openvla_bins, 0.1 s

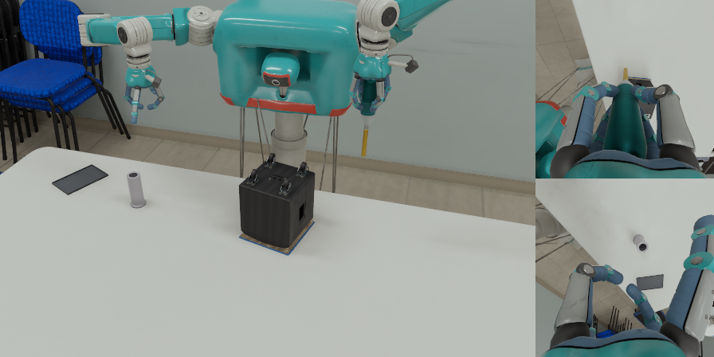R -335 -191 1451, 0 84 55, -99 -6 9, 11, tips 0 -12 111, 96 0 108, 0 12 111, -94 0 110. L 238 -175 1245, 1 84 55, 35 51 -78, 26, tips 0 20 122, 20 0 122, 0 -20 122, -21 0 122. Base. Camera 1693, -1 -84 -55

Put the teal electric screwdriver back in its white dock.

124 125 132 128 130 130 23 128 128 128 128 128 128 128 128 128 128 128 128 122 129 127 128 131 130 23 128 128 128 128 128 128 128 128 128 128 128 128 128 129 120
